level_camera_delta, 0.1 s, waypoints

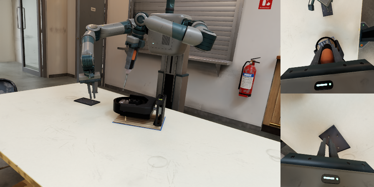R -281 429 1436, 8 95 30, -96 15 -22, 12. L -45 182 1245, -19 97 14, 50 -3 87, 35. Base. Camera 475, 2 26 97, 100 -8 0

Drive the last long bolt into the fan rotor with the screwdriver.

R500504500503502503500 L530499494497481490489 B500500500
